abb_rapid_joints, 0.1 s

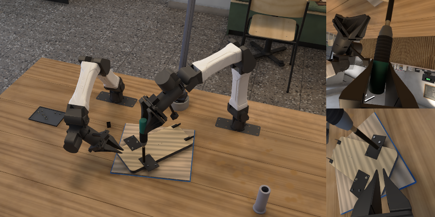R joints 6 38 81 71 43 103, 451 -104 90, -19 72 -67, 94 -6 -33, 10. L joints 40 5 96 21 90 0, 428 -9 214, 65 -55 -53, 64 77 0, 30. Camera 1355 363 1150, -73 -24 -64, -32 95 1
T_ROB_R: MoveAbsJ [6.0,37.9,81.0,70.9,42.6,103.5], vmax, fine, tool0;
T_ROB_R: g_MoveTo 10.5;
T_ROB_L: MoveAbsJ [39.9,5.3,95.6,21.0,89.8,0.1], vmax, fine, tool0;
T_ROB_L: g_MoveTo 29.9;

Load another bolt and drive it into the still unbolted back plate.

T_ROB_L: MoveAbsJ [39.9,5.2,95.6,21.3,89.7,0.3], vmax, fine, tool0;
T_ROB_L: g_MoveTo 19.9;
